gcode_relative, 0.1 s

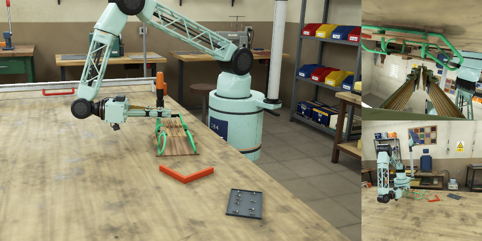R 562 96 119, -75 66 -5, -66 -75 -2, 6. Base. Camera 1497 1235 547, -64 -71 -30, -75 66 1

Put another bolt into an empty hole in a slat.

G91 G1 X0.0 Y-0.5 Z-1.5 A0.0 B0.2 C0.0 S0.0
